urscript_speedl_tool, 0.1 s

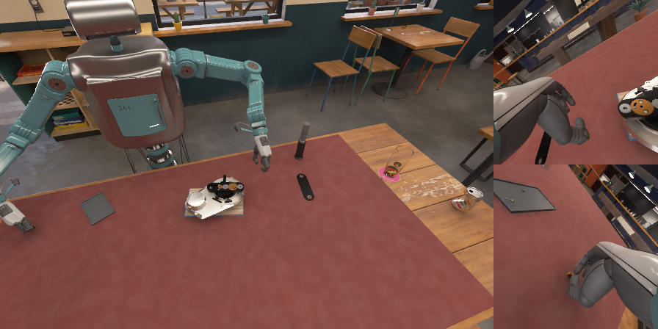R -862 838 468, 2 100 -1, 79 -2 -61, 0, tips 18 38 104, 19 57 105, 6 44 71. L 58 703 680, -12 98 -17, -49 9 87, 18, tips 17 -24 106, 17 -70 108, 6 -44 74. Base. Camera 850, 0 71 70, 100 -1 0

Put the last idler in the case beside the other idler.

speedl(in_tool([-0.001, -0.013, -0.009, 0.00, 0.00, 0.00]), a=5) # right
rq_move(254) # right
set_thumb([-0.012, -0.040, 0.025]) # right
set_index([-0.011, 0.041, 0.026]) # right
set_middle([0.000, 0.000, 0.044]) # right
speedl(in_tool([0.000, 0.000, 0.000, 0.00, 0.00, 0.00]), a=5) # left
rq_move(207) # left
set_thumb([0.000, 0.000, 0.000]) # left
set_index([0.000, 0.000, 0.000]) # left
set_middle([0.000, 0.000, 0.000]) # left
set_base([0.000, 0.000, 0.00])
